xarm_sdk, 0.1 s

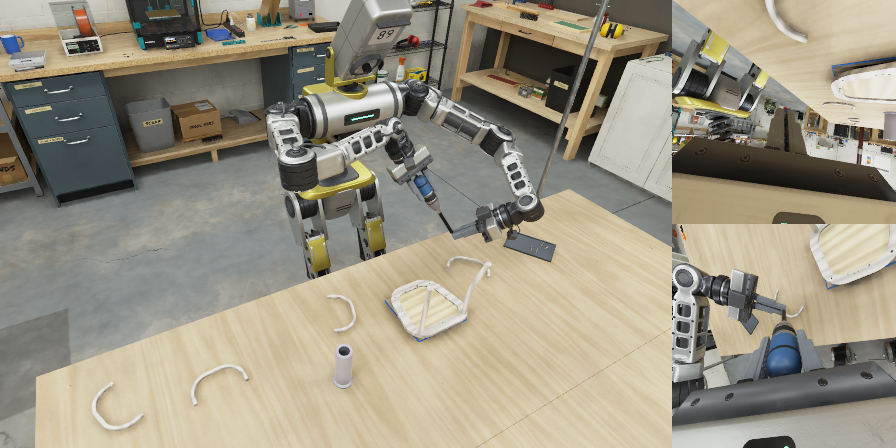R 348 73 260, 37 45 -82, -5 -87 -50, 35. L 414 153 129, -52 -63 -57, 77 -64 0, 2. Base. Camera 1118 -639 907, -70 39 -60, 48 88 2
right.set_servo_cartesian([348.1, 72.6, 259.6, -148.7, -17.3, -13.5])
right.set_gripper_position(267)
left.set_servo_cartesian([414.2, 153.3, 128.7, 179.7, 55.1, 50.1])
left.set_gripper_position(19)
base.move(0.0, 0.0, 0.0)

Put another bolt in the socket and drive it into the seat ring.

right.set_servo_cartesian([349.3, 71.8, 261.0, -144.3, -2.5, -36.7])
right.set_gripper_position(192)
left.set_servo_cartesian([413.7, 152.8, 131.2, 179.8, 55.3, 50.2])
left.set_gripper_position(42)
